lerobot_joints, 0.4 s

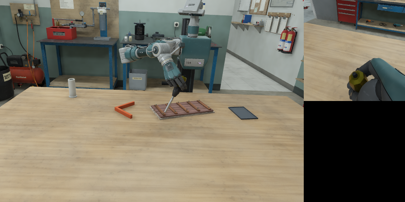R joints 82 53 -69 96 82 -59 54, 627 -127 164, -2 53 -85, 100 -1 -3, 0, tips 13 39 121, 23 49 123, 8 49 122, -10 44 56, -22 42 51. Torso joints 529. Base. Camera 1684 -306 527, -92 2 -38, 1 100 4
{"j1.pos": 81.9, "j2.pos": 53.4, "j3.pos": -68.9, "j4.pos": 95.8, "j5.pos": 81.8, "j6.pos": -59.2, "j7.pos": 53.7, "grip.pos": 0, "thumb_x.pos": 13.3, "thumb_y.pos": 38.9, "thumb_z.pos": 121.4, "index_x.pos": 23.1, "index_y.pos": 48.5, "index_z.pos": 122.6, "middle_x.pos": 7.8, "middle_y.pos": 49.2, "middle_z.pos": 122.5, "ring_x.pos": -10.1, "ring_y.pos": 43.9, "ring_z.pos": 55.7, "little_x.pos": -21.9, "little_y.pos": 42.0, "little_z.pos": 51.1, "t1.pos": 528.9, "forward.pos": 0.0, "left.pos": 0.0, "turn_left.pos": 0.0}

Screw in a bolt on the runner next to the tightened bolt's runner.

{"j1.pos": 77.3, "j2.pos": 57.3, "j3.pos": -63.5, "j4.pos": 95.9, "j5.pos": 94.5, "j6.pos": -50.5, "j7.pos": 52.4, "grip.pos": 0, "thumb_x.pos": 13.9, "thumb_y.pos": 70.1, "thumb_z.pos": 106.4, "index_x.pos": 18.7, "index_y.pos": 32.1, "index_z.pos": 113.8, "middle_x.pos": 4.8, "middle_y.pos": 41.2, "middle_z.pos": 118.5, "ring_x.pos": -10.0, "ring_y.pos": 42.4, "ring_z.pos": 56.6, "little_x.pos": -21.2, "little_y.pos": 41.3, "little_z.pos": 51.3, "t1.pos": 529.2, "forward.pos": 0.0, "left.pos": 0.0, "turn_left.pos": 0.0}
